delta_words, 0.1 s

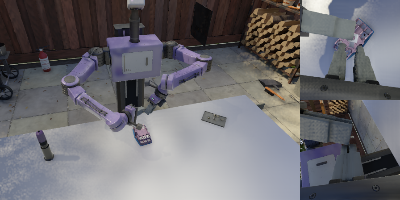R -12 777 891, 57 27 77, -13 96 -24, 2. L 27 777 878, -42 91 -1, 56 27 78, 18. Base. Camera 958, 3 62 78, 100 -4 0

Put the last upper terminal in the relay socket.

R right 0 close 2 L left 1 away 1 close 18 B500500500
